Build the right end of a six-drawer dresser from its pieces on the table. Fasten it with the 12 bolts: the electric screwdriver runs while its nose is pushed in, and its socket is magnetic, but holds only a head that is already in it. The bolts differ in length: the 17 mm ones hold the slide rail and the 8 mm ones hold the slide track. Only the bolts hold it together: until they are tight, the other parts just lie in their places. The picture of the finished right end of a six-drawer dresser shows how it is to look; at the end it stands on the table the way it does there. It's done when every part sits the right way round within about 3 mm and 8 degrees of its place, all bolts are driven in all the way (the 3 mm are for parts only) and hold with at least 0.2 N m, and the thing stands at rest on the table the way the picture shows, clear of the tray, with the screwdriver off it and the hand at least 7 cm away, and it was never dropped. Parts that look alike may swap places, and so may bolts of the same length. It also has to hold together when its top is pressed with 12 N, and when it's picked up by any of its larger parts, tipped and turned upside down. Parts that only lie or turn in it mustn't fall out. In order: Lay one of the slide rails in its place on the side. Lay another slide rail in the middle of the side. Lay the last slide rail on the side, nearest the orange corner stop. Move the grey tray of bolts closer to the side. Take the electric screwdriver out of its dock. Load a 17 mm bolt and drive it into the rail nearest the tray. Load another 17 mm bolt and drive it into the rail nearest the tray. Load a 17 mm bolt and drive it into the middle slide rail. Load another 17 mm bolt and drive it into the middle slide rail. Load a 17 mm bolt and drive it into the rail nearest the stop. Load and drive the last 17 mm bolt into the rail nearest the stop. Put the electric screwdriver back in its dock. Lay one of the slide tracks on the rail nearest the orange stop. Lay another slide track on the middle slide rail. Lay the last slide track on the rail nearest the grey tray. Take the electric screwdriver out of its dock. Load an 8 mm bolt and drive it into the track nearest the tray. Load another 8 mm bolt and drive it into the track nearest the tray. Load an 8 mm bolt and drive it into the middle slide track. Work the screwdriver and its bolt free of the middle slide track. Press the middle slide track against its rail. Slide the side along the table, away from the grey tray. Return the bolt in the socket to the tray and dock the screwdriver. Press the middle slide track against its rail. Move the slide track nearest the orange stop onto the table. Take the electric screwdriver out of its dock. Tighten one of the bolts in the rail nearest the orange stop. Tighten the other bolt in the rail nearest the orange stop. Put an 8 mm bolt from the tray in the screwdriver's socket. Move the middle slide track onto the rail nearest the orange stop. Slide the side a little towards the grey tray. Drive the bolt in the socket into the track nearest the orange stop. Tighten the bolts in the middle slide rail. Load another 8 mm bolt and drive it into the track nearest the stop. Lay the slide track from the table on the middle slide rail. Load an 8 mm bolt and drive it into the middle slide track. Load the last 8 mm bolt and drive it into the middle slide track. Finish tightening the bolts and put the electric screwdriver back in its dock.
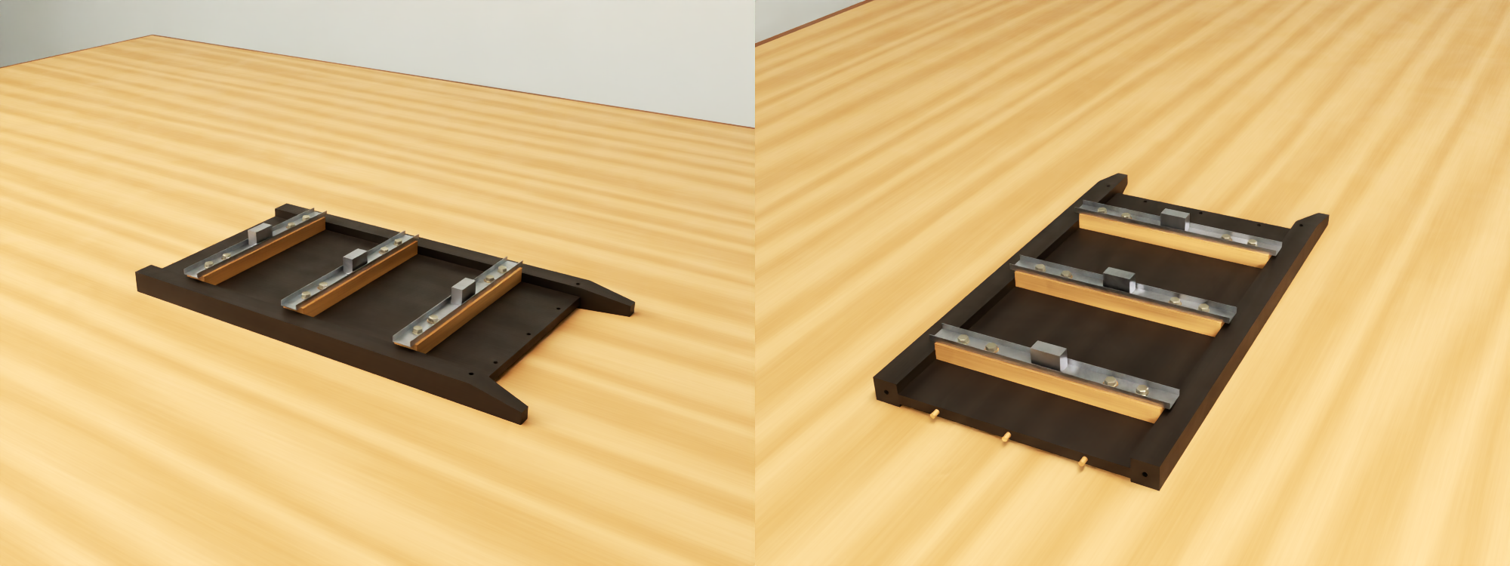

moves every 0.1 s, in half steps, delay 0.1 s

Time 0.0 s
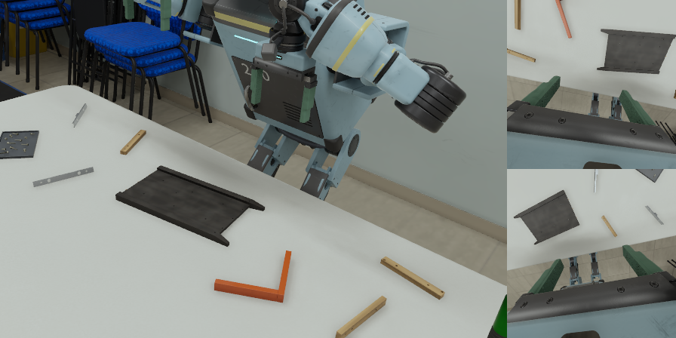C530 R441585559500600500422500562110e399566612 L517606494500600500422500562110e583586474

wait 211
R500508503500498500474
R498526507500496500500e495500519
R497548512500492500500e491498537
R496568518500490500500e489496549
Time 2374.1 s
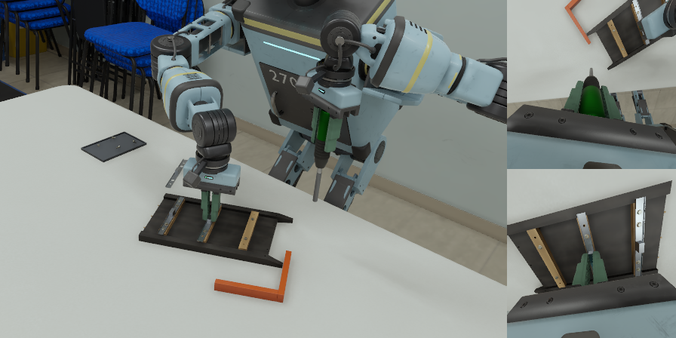C530 R485668486500600500402500520007e455604556 L539616478500600500448500585031e613580470

hold
hold
hold
hold
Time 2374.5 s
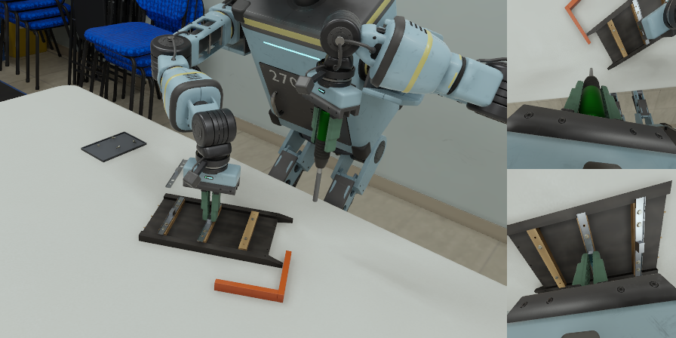C530 R485668486500600500402500520007e455604556 L539616478500600500448500585031e613580470

hold
hold
hold
hold
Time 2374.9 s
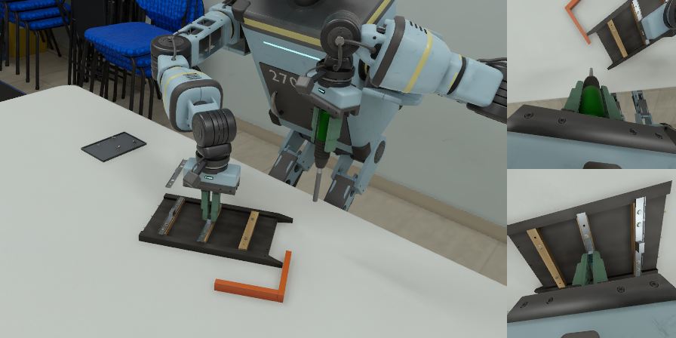C530 R485668486500600500402500520007e455604556 L539616478500600500448500585031e613580470

hold
hold
hold
hold
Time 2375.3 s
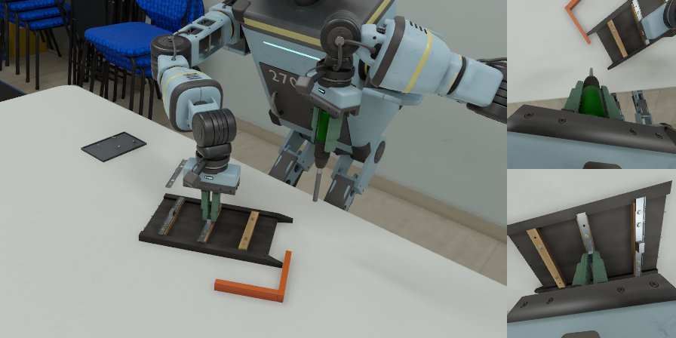C530 R485668486500600500402500520007e455604556 L539616478500600500448500585031e613580470

hold
hold
hold
hold
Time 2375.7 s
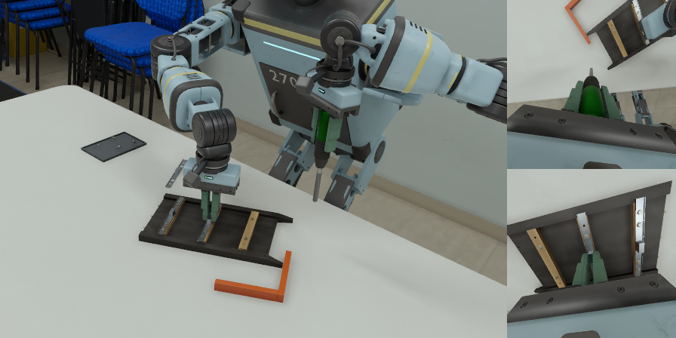C530 R485668486500600500402500520007e455604556 L539616478500600500448500585031e613580470

hold
hold
hold
hold
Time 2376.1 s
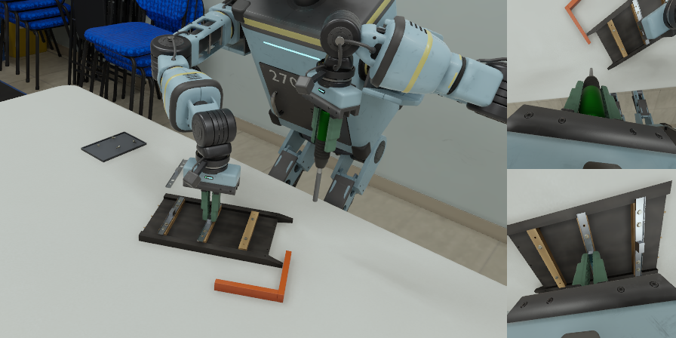C530 R485668486500600500402500520007e455604556 L539616478500600500448500585031e613580470

hold
hold
hold
hold
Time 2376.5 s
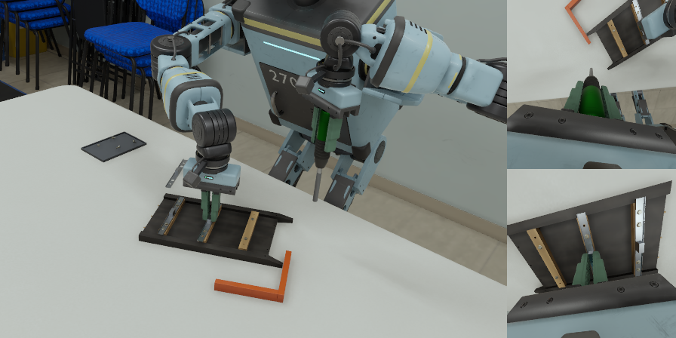C530 R485668486500600500402500520007e455604556 L539616478500600500448500585031e613580470

hold
R500500500
hold
R498500501
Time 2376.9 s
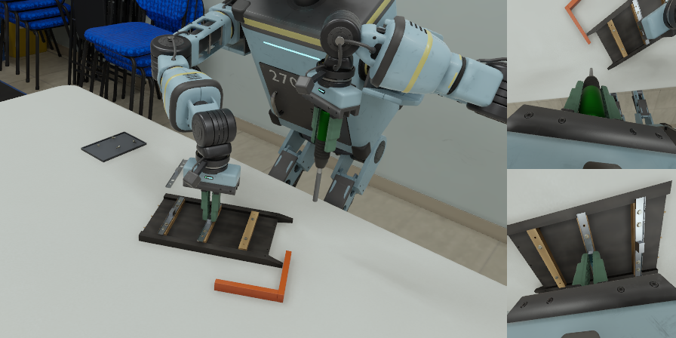C530 R485668486500600500402500520007e455604556 L539616478500600500448500585031e613580470

R497498500
R496498501500498500500
R497498502
hold
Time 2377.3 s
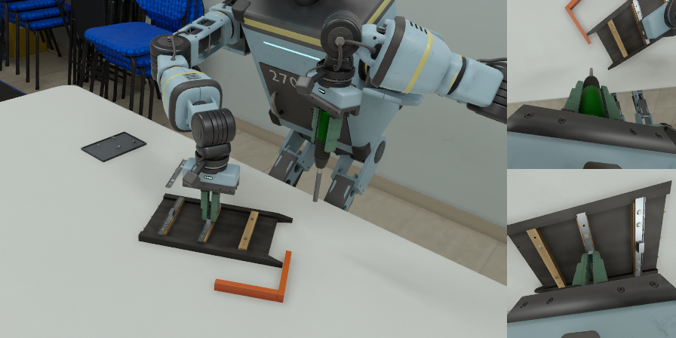C530 R485668486501600500402501519007e455604556 L539616478500600500448500585031e613580470

hold
hold
hold
hold
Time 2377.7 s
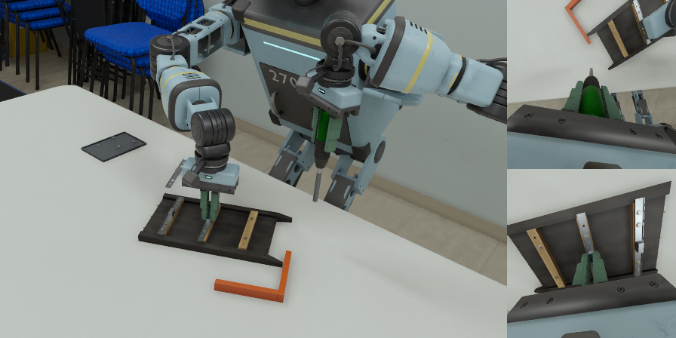C530 R485668486501600500402501519007e455604556 L539616478500600500448500585031e613580470

hold
hold
hold
hold
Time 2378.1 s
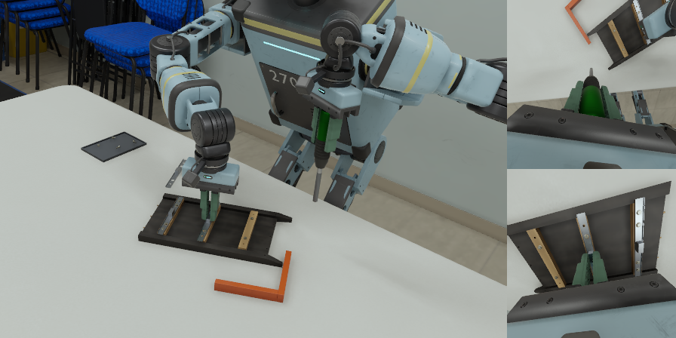C530 R485668486501600500402501519007e455604556 L539616478500600500448500585031e613580470

hold
hold
hold
hold
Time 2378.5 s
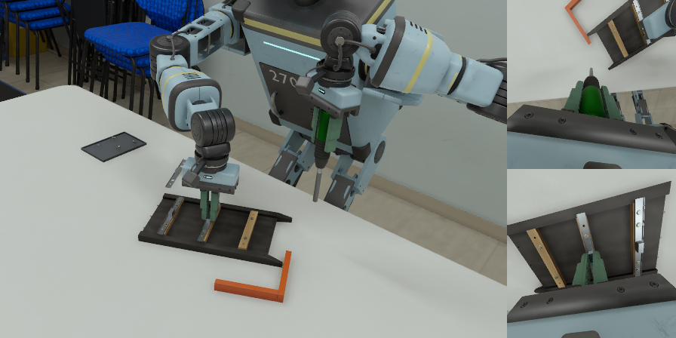C530 R485668486501600500402500519007e455604556 L539616478500600500448500585031e613580470

hold
hold
hold
hold
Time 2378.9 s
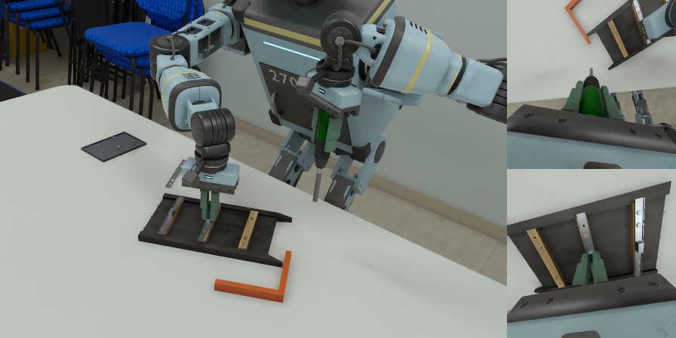C530 R485668486501600500402500519007e455604556 L539616478500600500448500585031e613580470

hold
hold
hold
hold
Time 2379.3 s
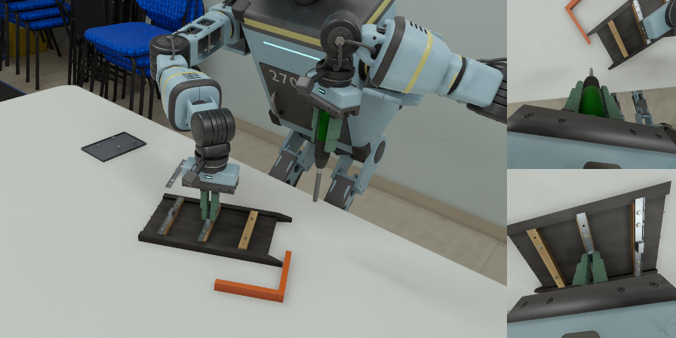C530 R485668486501600500402500519007e455604556 L539616478500600500448500585031e613580470

hold
hold
hold
hold
